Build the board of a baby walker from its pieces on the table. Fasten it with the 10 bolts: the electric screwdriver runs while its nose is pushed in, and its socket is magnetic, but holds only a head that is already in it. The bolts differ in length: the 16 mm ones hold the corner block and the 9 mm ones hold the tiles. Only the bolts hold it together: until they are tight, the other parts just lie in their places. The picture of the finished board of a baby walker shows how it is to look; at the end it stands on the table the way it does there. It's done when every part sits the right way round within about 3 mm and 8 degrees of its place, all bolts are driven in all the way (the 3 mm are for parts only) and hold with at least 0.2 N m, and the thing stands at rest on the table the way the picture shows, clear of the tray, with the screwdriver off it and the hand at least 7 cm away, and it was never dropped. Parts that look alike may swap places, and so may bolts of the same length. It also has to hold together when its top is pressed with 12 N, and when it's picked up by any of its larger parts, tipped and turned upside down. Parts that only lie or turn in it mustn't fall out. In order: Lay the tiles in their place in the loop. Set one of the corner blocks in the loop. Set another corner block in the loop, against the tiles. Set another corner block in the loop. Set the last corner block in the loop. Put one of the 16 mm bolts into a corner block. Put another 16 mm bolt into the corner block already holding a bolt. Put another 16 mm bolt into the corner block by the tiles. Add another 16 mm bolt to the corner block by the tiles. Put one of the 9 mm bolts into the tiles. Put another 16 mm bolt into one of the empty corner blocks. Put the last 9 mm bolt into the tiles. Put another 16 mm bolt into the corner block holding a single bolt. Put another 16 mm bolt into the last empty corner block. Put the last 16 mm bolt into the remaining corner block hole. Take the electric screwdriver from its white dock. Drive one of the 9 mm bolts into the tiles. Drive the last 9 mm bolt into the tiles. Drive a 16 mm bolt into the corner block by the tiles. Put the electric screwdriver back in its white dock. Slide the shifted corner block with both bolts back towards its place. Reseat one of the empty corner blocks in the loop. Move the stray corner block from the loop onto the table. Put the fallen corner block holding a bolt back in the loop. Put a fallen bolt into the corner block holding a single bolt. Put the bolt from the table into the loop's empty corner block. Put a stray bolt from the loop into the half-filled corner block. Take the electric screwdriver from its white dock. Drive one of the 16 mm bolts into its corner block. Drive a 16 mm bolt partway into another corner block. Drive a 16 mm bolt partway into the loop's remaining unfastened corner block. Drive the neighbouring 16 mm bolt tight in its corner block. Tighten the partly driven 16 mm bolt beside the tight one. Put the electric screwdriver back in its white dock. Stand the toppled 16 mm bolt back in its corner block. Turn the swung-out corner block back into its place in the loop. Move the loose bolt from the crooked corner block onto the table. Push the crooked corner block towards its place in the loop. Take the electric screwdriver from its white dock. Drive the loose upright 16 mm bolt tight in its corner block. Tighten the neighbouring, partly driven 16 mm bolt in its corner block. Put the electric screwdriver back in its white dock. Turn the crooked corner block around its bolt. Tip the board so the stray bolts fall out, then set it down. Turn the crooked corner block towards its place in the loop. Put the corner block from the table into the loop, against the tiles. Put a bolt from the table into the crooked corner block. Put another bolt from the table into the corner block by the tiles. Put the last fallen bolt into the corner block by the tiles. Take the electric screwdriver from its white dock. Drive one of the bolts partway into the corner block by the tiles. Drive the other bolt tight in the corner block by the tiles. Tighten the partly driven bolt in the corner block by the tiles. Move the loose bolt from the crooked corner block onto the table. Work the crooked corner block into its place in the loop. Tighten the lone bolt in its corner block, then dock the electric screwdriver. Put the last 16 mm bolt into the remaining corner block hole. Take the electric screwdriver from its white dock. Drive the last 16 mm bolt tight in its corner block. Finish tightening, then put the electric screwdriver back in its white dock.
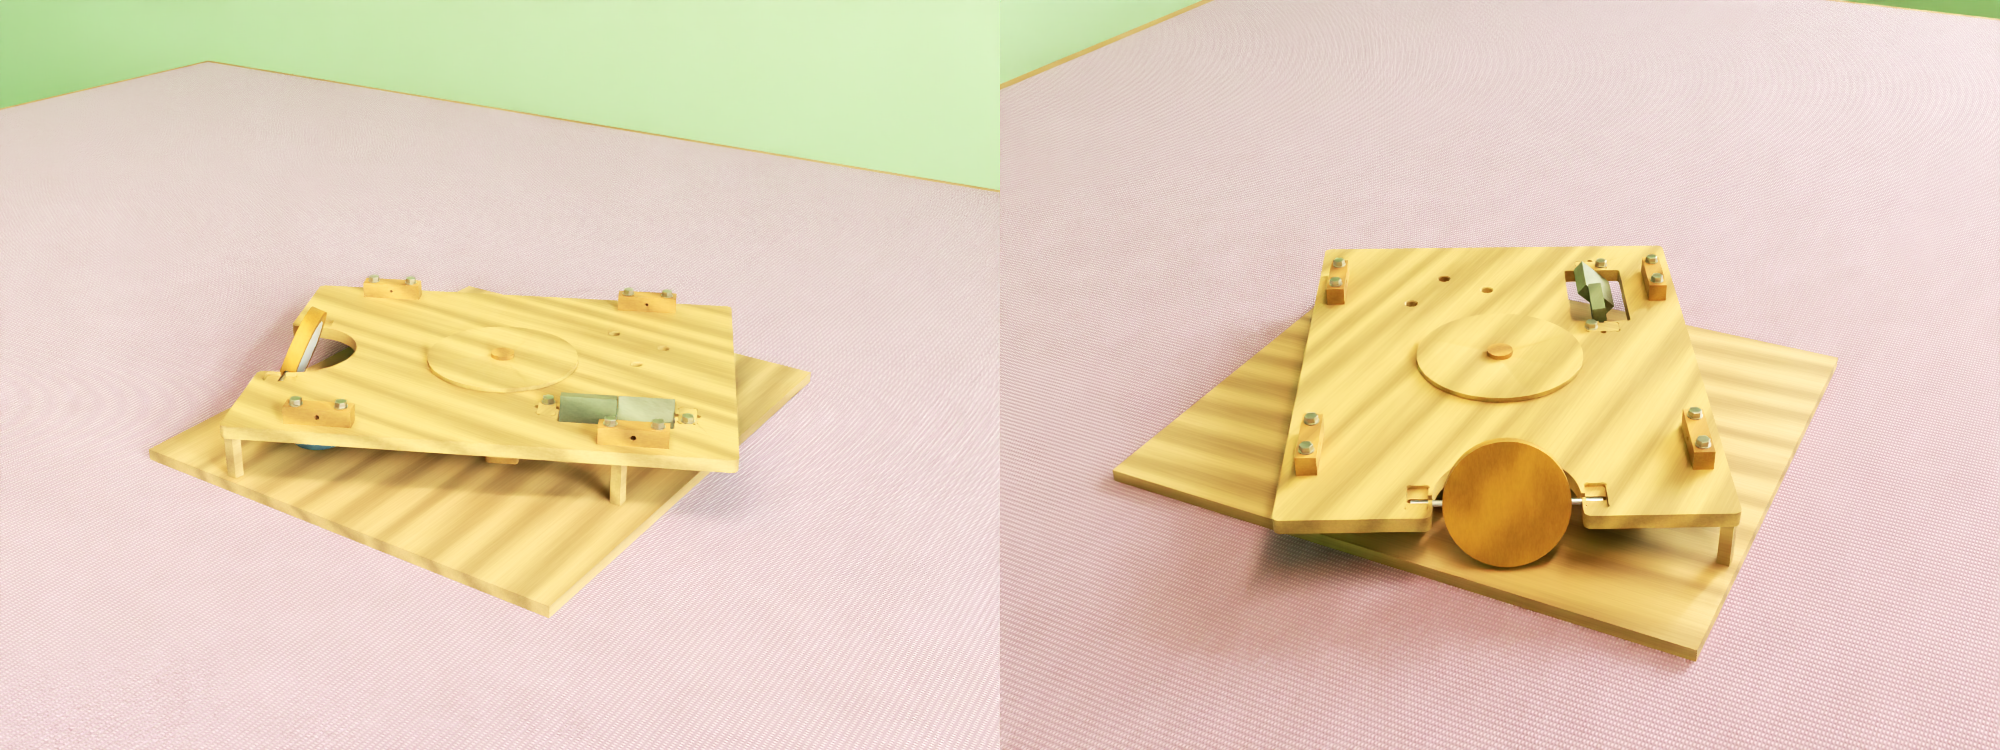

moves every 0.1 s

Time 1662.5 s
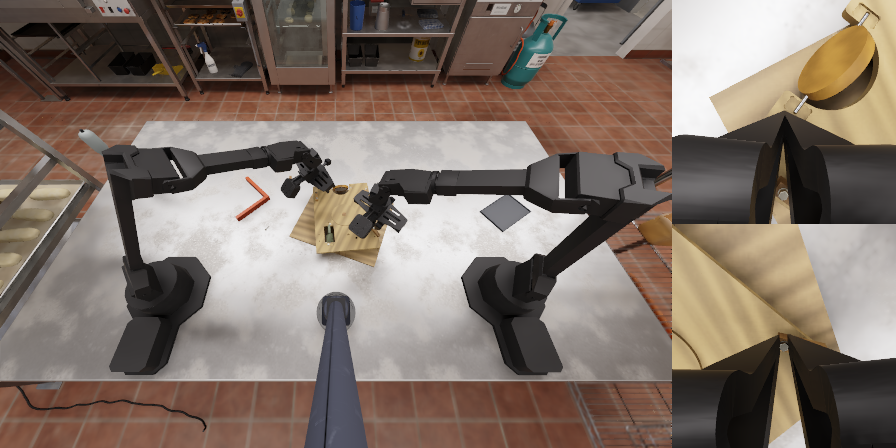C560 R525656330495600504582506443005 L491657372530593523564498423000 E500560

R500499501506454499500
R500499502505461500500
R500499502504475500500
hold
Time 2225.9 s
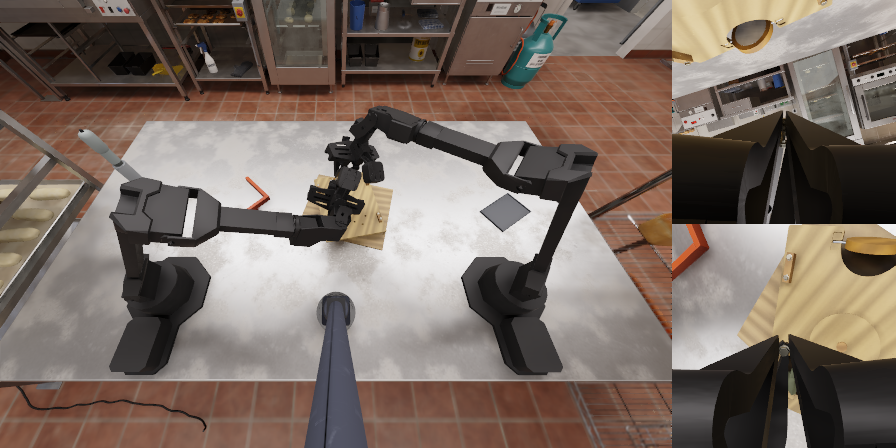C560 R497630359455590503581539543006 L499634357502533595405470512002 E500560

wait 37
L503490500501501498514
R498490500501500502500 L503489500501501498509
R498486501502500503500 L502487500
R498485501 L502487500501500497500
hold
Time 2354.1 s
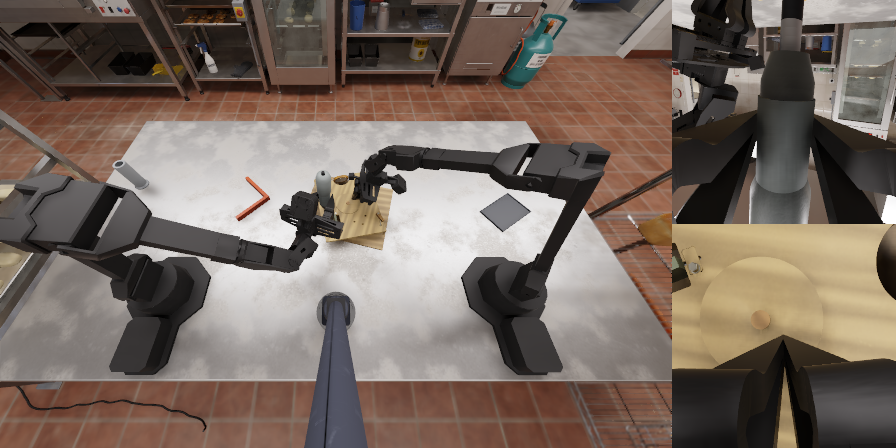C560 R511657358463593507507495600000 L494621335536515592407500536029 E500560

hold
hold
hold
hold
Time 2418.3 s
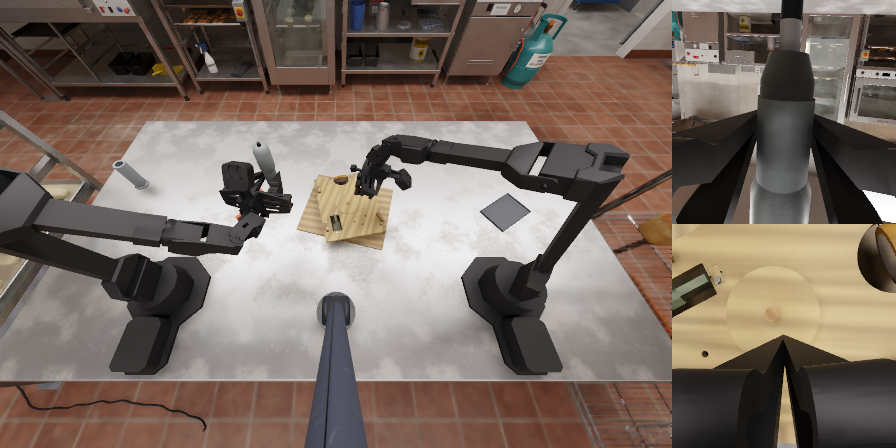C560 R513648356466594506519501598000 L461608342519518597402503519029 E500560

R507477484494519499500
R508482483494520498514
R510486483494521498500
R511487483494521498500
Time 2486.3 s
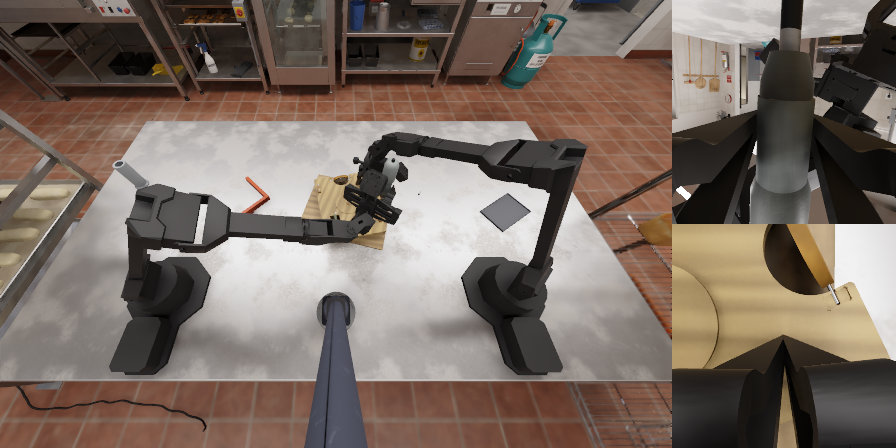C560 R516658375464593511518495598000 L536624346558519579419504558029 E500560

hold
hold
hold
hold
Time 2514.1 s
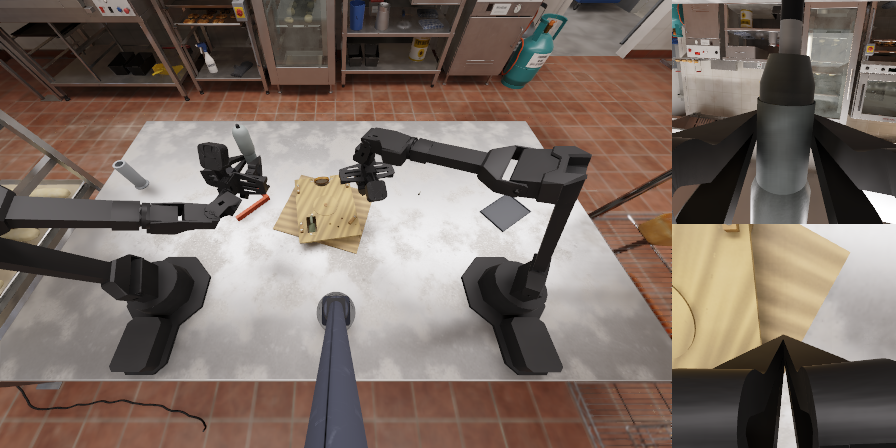C560 R517648355497600504598502521000 L446609357523515596403503522029 E500560

R497476502
R496469501503501504500
R494460498503505504500
R491455494503509505500
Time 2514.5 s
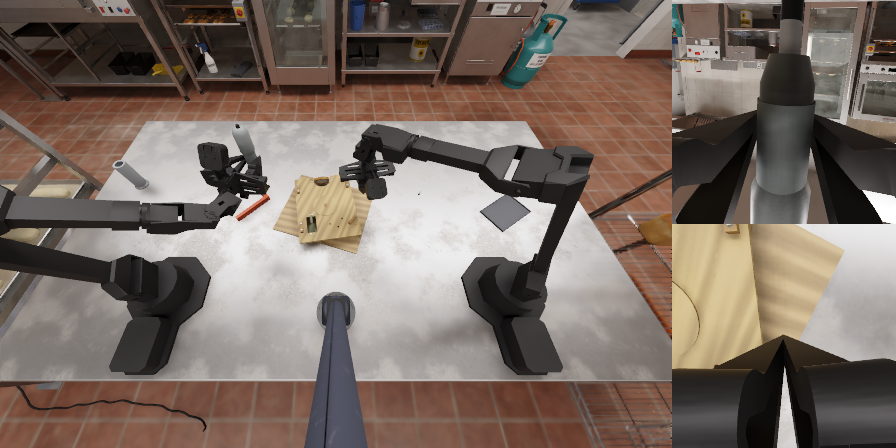C560 R517644355498600504598501518000 L446609357523515596403503522029 E500560

R489460489502514505500
R488469486502517506520
R488480484501520505500
R489487483501521505500
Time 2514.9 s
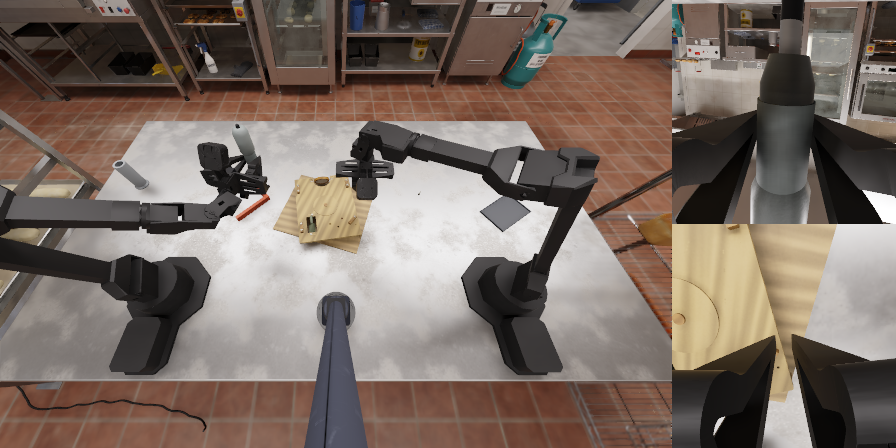C560 R514640350497600504600503497015 L446609357523515596403503522029 E500560

R489491482500521505500
R489492482500521505500
R489491482500521505500
R489491482501521505500
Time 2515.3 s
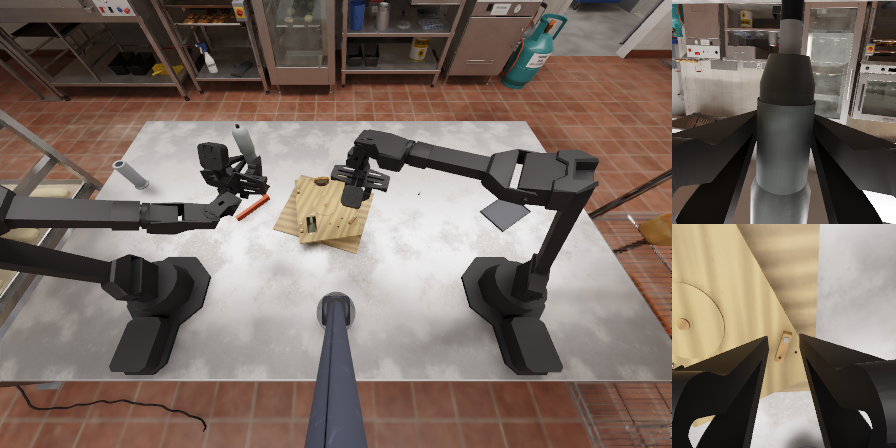C560 R511643345497600503596504472020 L446609357523515596403503522029 E500560

R490492482501520505500
R490495482500519505500
R491503484500518503500
R493511486499516502500
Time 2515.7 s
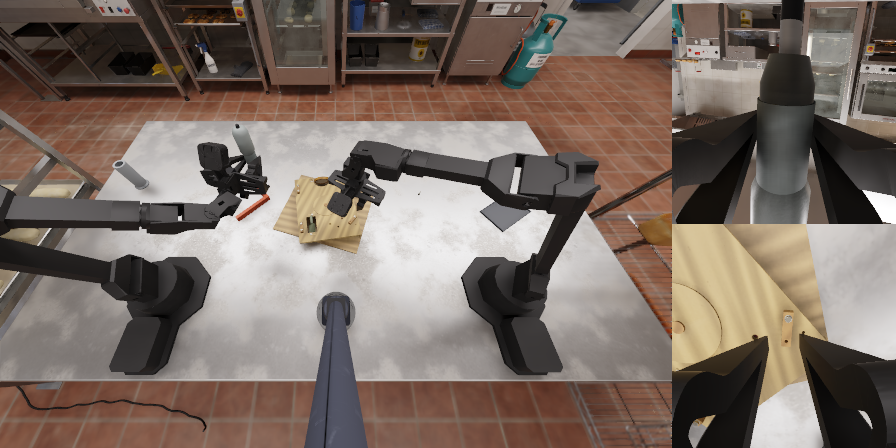C560 R509645339496600503587505451020 L446609357523515596403503522029 E500560

R494517488499513502500
R496521491500508501500
R497519495500505501500
R497513497
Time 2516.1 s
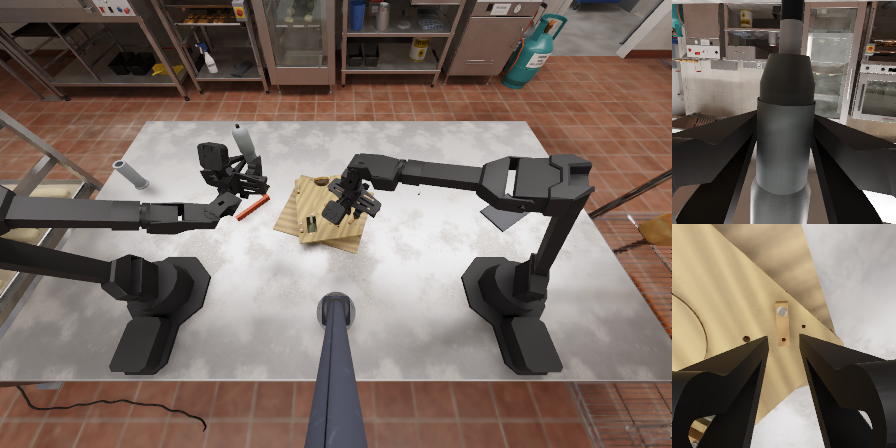C560 R508652337496600503582505443020 L446609357523515596403503522029 E500560

R498507500
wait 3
R499497500
hold
hold
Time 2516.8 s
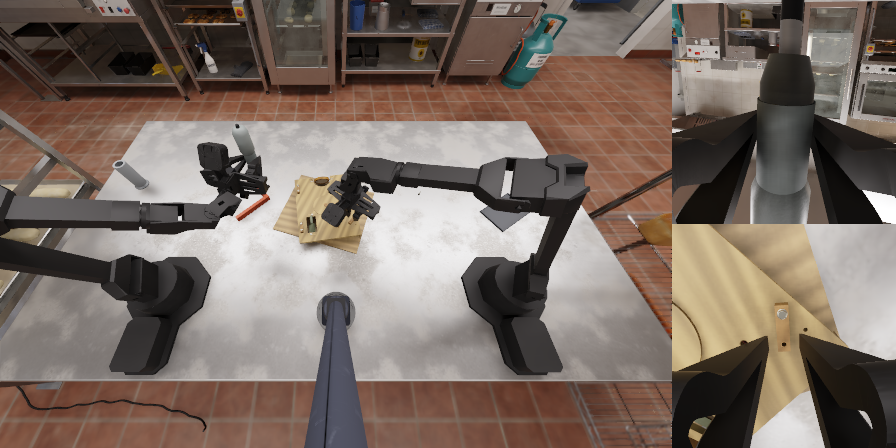C560 R508654337496600503581505442020 L446609357523515596403503522029 E500560

hold
hold
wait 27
R498496500501500501504
R499498501
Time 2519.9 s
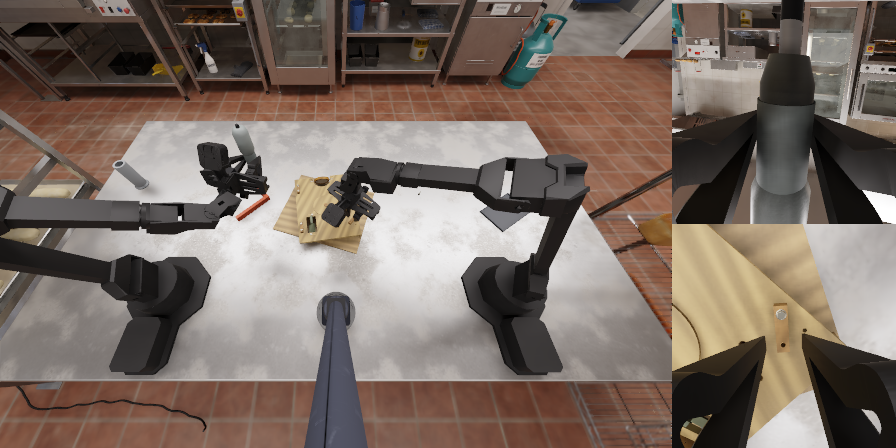C560 R508654337496600503581504442024 L446609357523515596403503522029 E500560

R499501501
R499504501501500501497
R500507501
R500507501
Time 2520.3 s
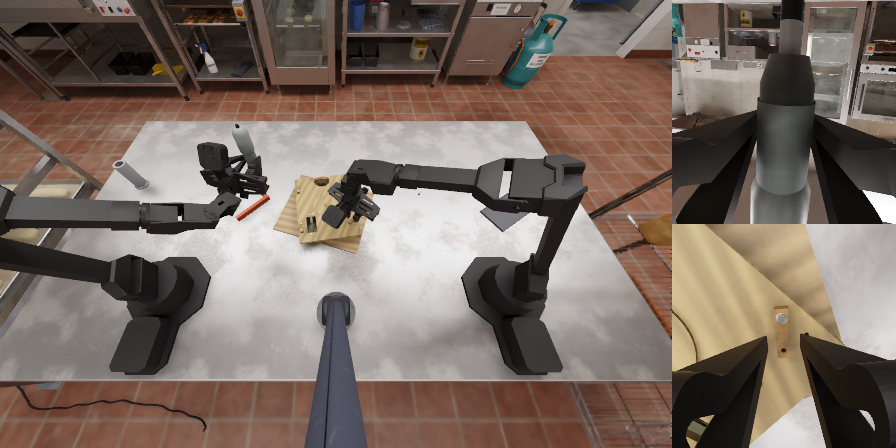C560 R508656337496600503581505442021 L446609357523515596403503522029 E500560

R500506501
R500503501
hold
hold
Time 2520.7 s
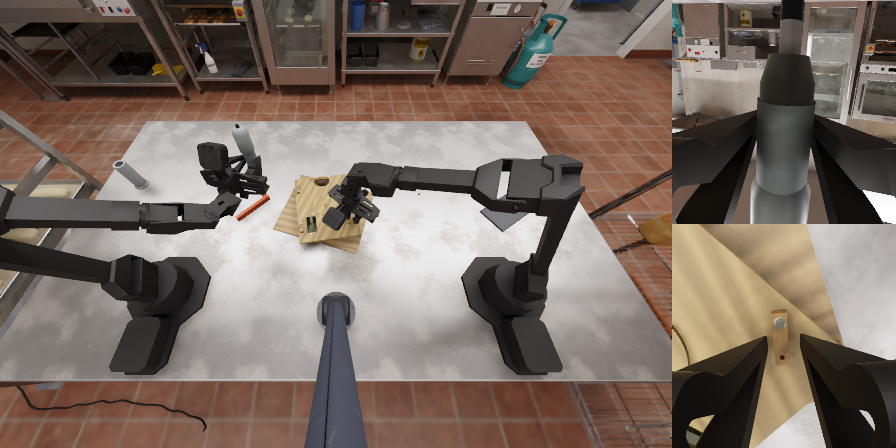C560 R508658337496600503581505442021 L446609357523515596403503522029 E500560

R499498502500500501479
hold
hold
hold
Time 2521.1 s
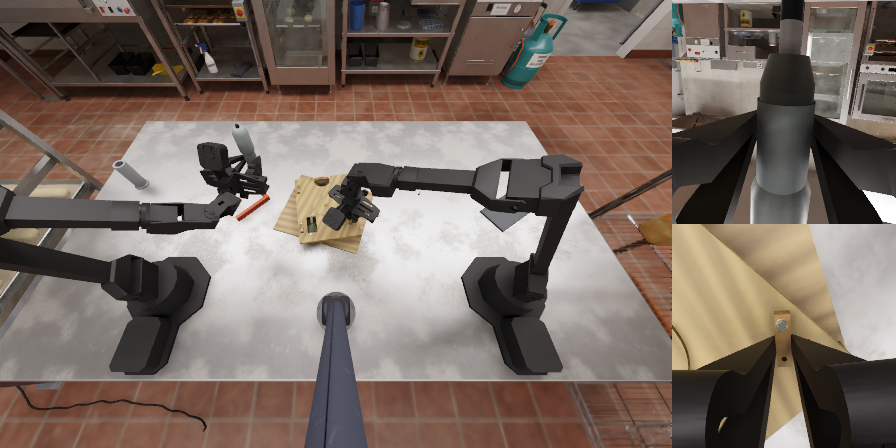C560 R508658337496600503582505443008 L446609357523515596403503522029 E500560

hold
hold
hold
hold
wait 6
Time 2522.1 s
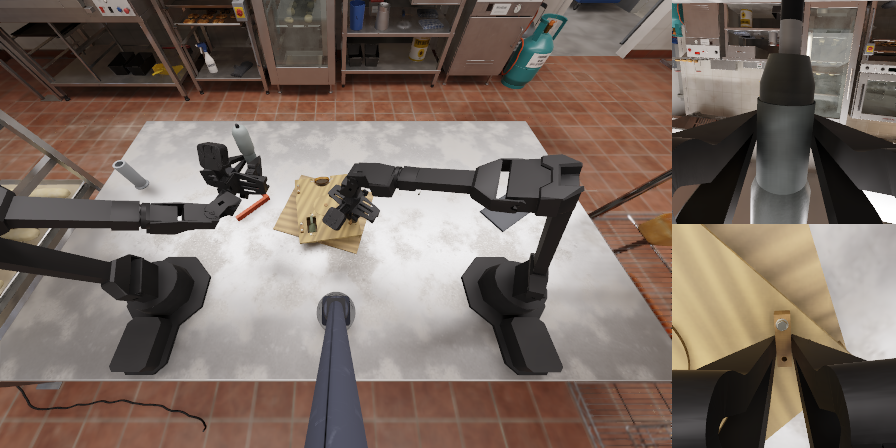C560 R508658337496600503582505443008 L446609357523515596403503522029 E500560

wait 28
R499496501501500501500
R500493501501498501500
R500490500502495502500
R500486500502492503500
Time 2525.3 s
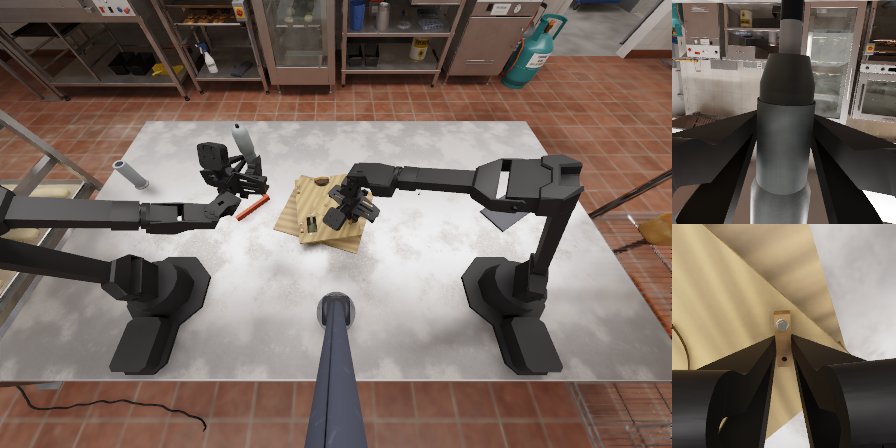C560 R508658337496600503583505444008 L446609357523515596403503522029 E500560

R500484500502491503500
R500484500502491503500
R499484501502491503500
R499484501502491503500
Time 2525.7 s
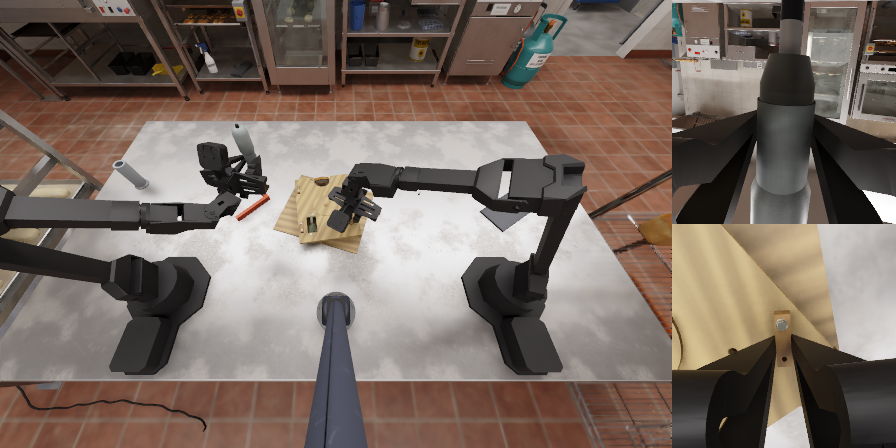C560 R509658336496600503589505454008 L446609357523515596403503522029 E500560

R499484501502491503500
R500484501502491503500
R500485501502491503500
R499485501502491503500
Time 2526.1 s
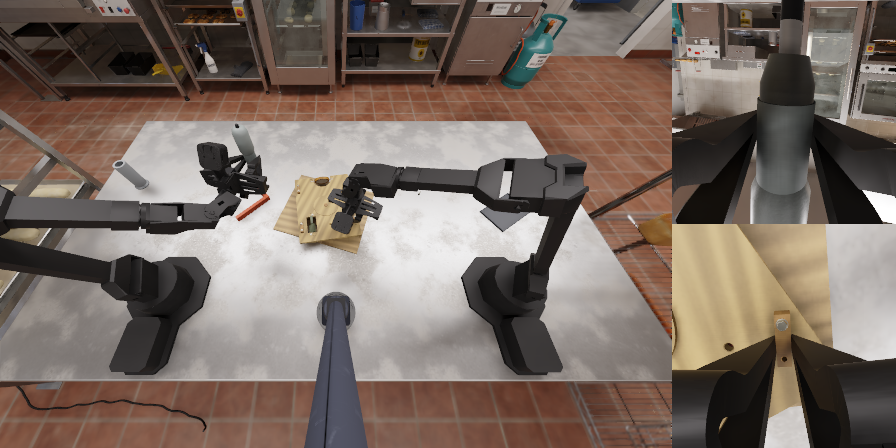C560 R509658336496600503593505464008 L446609357523515596403503522029 E500560

R499485501502491503500
R499485501502491503500
R499485501502491503500
R499485501502491503500
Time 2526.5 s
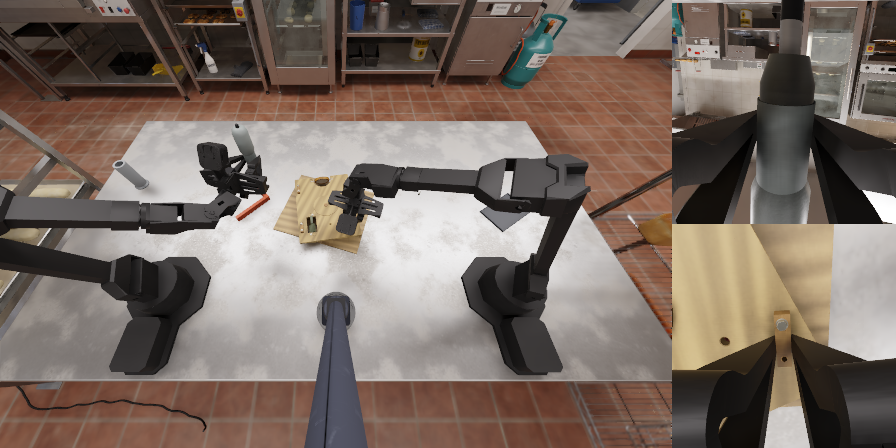C560 R510658336496600503596504474008 L446609357523515596403503522029 E500560

R499485501502491503500
R499485502502491503500
R499485502502491503500
R499485503502491504500
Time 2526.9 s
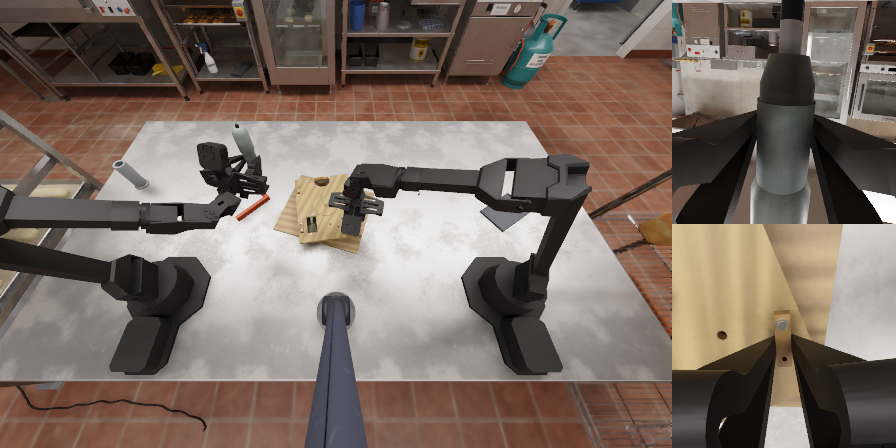C560 R510658336496600503599504485008 L446609357523515596403503522029 E500560

R500485503502491504500
R500485503502491504500
R499485502502491503500
R499485502502491503500
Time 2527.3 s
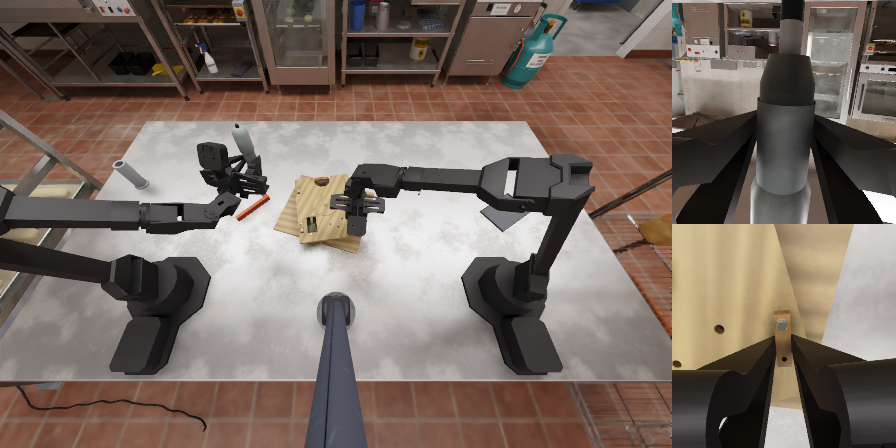C560 R511658336496600503600504496008 L446609357523515596403503522029 E500560

R499485502502491503500
R500485502503491503500
R500485503503491503500
R499485503503491503500
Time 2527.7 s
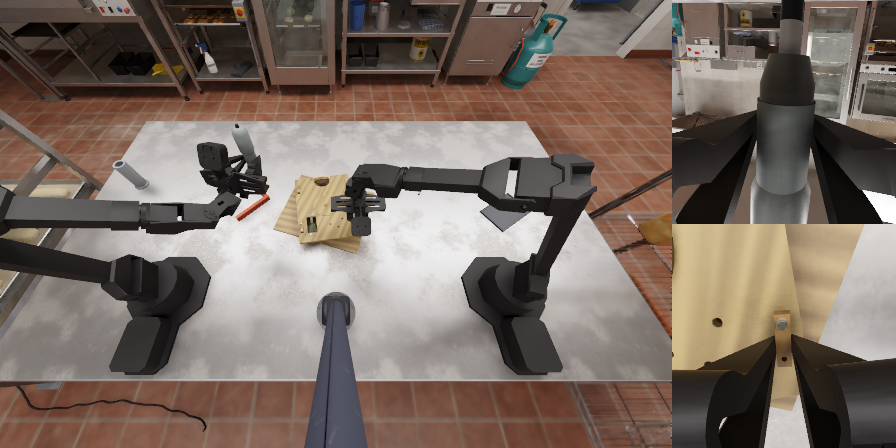C560 R511658336496600503600504507008 L446609357523515596403503522029 E500560

R499485503502491503500
R499485503502491503500
R500485503502491503500
R500485503502493503500
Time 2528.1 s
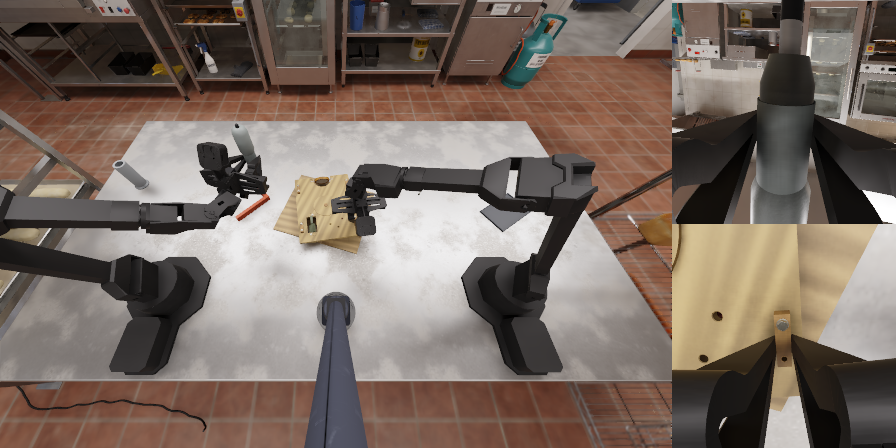C560 R511658336496600503598503517008 L446609357523515596403503522029 E500560

R500485503502494503500
hold
hold
R498485503
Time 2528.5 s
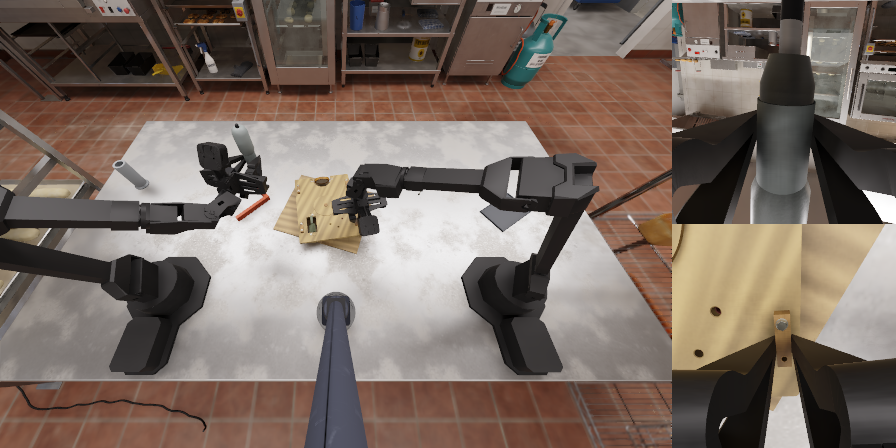C560 R512658336496600503597503523008 L446609357523515596403503522029 E500560

hold
hold
hold
hold
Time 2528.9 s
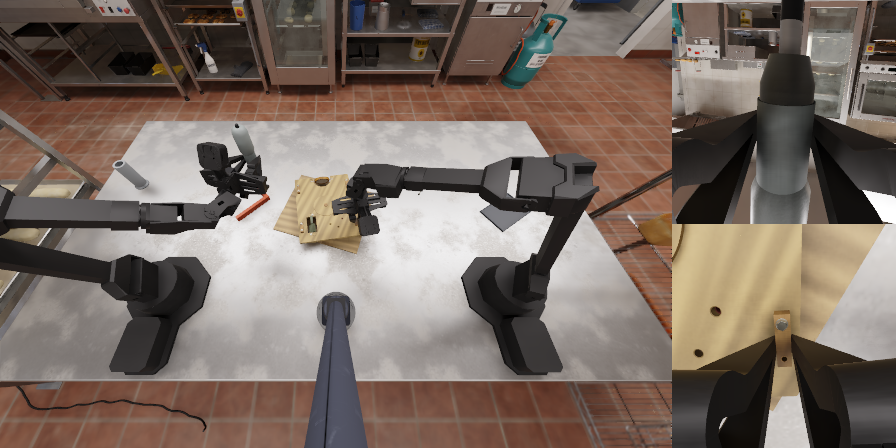C560 R512658336496600503597503523008 L446609357523515596403503522029 E500560

hold
hold
hold
hold
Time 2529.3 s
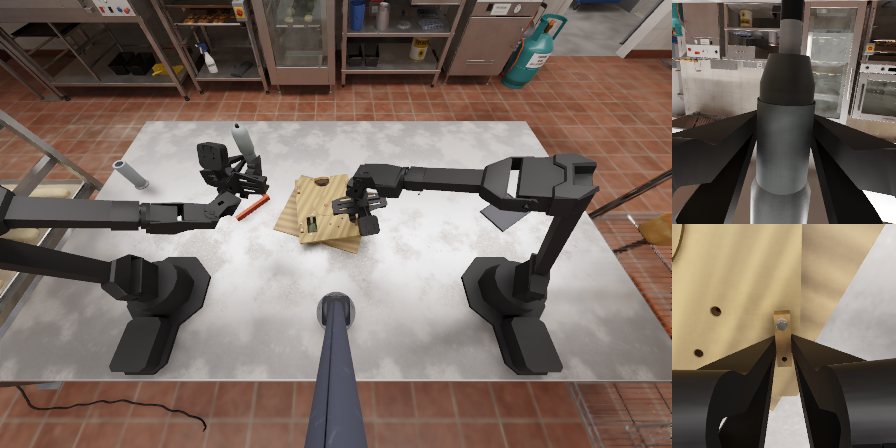C560 R512658336496600503597503523008 L446609357523515596403503522029 E500560

hold
hold
hold
hold
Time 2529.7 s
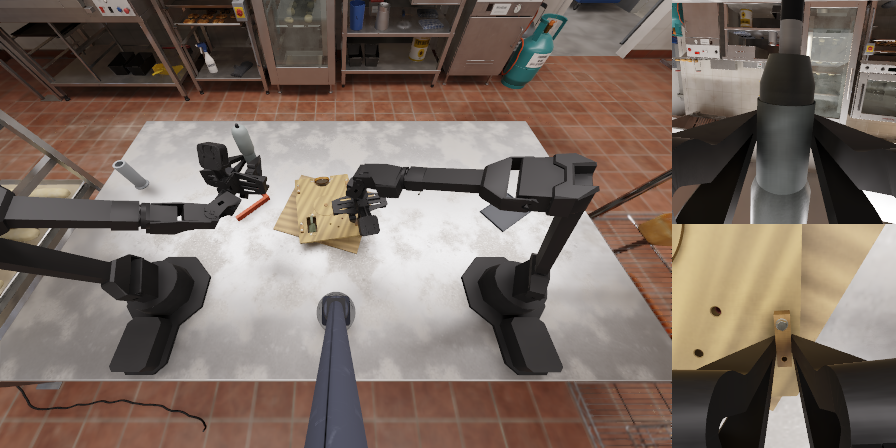C560 R512658336496600503597503523008 L446609357523515596403503522029 E500560

hold
hold
hold
hold
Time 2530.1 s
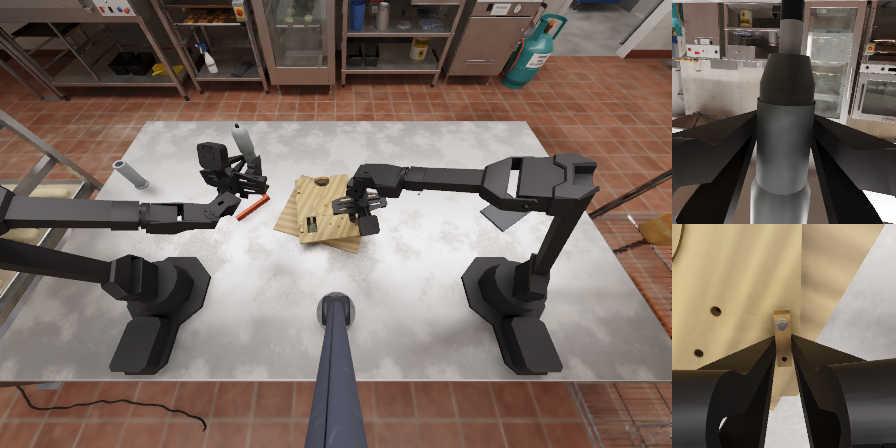C560 R512658336496600503597503523008 L446609357523515596403503522029 E500560

hold
hold
hold
hold
